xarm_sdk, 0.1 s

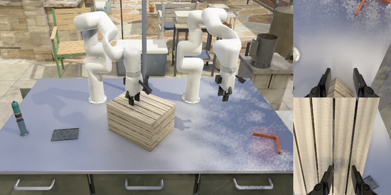R 434 -53 242, -1 0 -100, 83 -56 -1, 43. L 401 431 249, 0 0 -100, 98 17 0, 50. Camera 1581 5 976, -85 1 -53, 1 100 0
right.set_servo_cartesian([433.9, -53.0, 242.4, -179.4, 0.4, 56.2])
right.set_gripper_position(406)
left.set_servo_cartesian([401.2, 430.7, 249.0, 180.0, 0.1, 100.0])
left.set_gripper_position(481)

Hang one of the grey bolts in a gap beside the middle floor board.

right.set_servo_cartesian([434.4, -87.4, 267.4, -178.1, 0.6, 66.7])
right.set_gripper_position(111)
left.set_servo_cartesian([401.2, 430.7, 249.1, 180.0, 0.1, 100.0])
